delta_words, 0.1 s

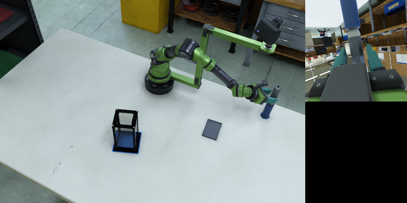R 605 1162 1035, 88 42 22, -25 0 97, 50. Camera 1326, 1 76 65, 100 -1 0

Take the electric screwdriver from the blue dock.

R right 15 down 6 away 5 tipaway 0
